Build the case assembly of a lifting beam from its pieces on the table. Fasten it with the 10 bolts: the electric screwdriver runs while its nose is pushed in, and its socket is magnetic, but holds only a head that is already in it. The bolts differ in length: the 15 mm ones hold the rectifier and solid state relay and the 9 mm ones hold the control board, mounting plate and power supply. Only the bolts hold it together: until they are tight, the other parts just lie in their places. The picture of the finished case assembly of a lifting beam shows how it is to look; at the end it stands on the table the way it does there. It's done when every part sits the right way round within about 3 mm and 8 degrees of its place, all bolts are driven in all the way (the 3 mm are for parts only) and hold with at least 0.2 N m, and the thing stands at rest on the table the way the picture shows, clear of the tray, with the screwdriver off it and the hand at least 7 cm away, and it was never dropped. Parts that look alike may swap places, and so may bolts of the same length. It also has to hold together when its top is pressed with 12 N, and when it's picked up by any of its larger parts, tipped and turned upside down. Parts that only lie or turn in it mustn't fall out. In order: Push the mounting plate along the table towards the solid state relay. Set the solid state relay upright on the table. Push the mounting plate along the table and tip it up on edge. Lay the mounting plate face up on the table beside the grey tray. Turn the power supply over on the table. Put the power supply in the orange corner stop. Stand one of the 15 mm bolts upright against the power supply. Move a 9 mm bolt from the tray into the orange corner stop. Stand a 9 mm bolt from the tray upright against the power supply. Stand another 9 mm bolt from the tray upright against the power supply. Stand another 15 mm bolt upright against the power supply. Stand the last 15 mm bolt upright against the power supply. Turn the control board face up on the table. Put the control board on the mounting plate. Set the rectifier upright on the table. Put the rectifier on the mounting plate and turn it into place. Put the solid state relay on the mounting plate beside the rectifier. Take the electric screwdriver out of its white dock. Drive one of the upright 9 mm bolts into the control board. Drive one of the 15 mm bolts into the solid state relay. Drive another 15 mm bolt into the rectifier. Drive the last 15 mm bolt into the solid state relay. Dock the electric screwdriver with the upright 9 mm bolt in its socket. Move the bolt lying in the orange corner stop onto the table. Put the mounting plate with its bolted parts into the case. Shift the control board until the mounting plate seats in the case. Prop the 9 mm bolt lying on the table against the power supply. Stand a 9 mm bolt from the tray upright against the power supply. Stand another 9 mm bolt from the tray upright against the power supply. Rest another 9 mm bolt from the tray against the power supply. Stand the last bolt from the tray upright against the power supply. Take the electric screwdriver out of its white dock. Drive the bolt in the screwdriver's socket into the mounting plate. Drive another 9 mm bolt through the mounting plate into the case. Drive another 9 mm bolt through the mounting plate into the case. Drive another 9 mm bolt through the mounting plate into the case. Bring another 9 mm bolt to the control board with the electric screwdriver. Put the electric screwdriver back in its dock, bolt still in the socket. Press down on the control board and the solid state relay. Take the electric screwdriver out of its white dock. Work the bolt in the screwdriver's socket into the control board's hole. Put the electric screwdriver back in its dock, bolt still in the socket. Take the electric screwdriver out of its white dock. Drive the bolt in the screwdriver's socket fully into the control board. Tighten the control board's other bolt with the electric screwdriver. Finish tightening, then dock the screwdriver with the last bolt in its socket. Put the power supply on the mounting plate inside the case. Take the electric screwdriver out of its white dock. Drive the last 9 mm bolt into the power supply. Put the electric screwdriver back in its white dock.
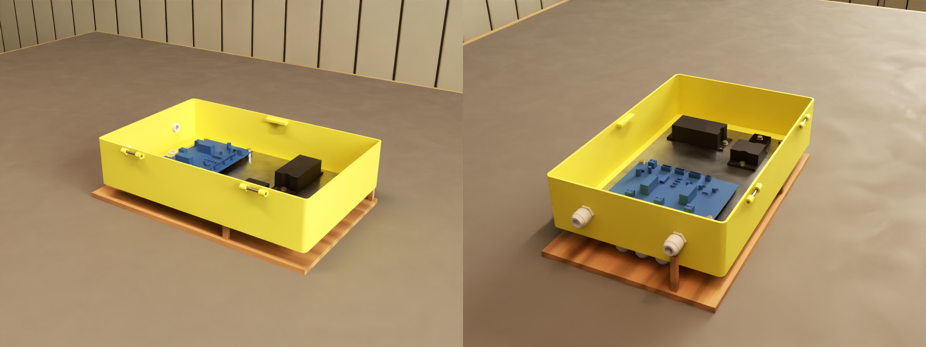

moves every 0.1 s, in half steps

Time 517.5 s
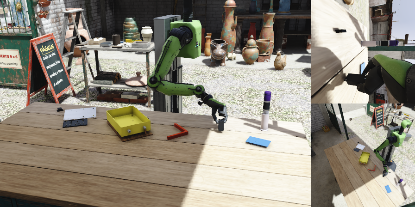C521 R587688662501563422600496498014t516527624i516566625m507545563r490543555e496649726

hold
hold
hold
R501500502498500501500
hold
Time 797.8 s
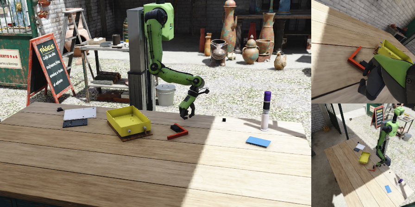C521 R546691681511599500416509446003t518534607i518560608m507544574r490541566e500628736

R586484457493486475500
R564492439485484474500
R538500422479484474500
R507508412475484476500
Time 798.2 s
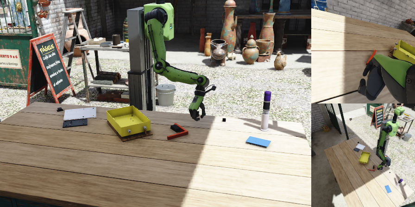C521 R561689669529596494425518436003t518534607i518560608m507544574r490541566e506626733

R481512409473486480500
R458514411473486484500
R441512413473486486500
R427512420474486488500
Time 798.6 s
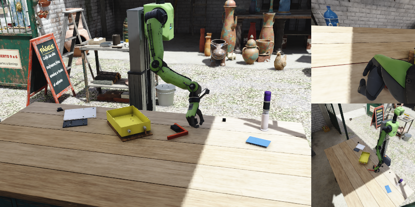C521 R555691650541589481435515426003t518534607i518560608m507544574r490541566e500623728

R417508428475486490500
R410502436476484491500
R406496441479484492500
R404490446480484494500
